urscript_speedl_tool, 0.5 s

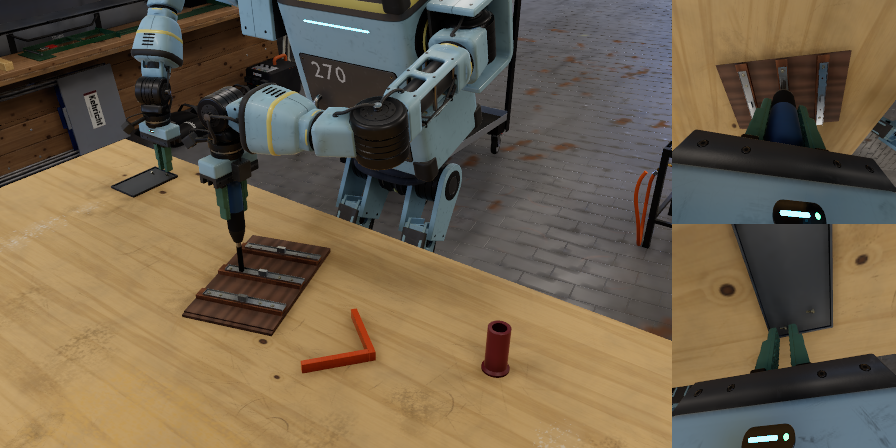R -482 801 1735, 0 100 0, -78 0 62, 15. L -223 670 1239, -1 100 1, 63 0 77, 35. Base. Camera 836, -2 50 87, 100 3 0

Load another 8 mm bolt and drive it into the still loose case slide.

speedl(in_tool([0.000, 0.000, 0.000, 0.00, 0.00, 0.00]), a=5) # right
rq_move(221) # right
speedl(in_tool([0.000, 0.000, 0.000, 0.00, 0.00, 0.00]), a=5) # left
rq_move(254) # left
set_base([0.000, 0.000, 0.000])
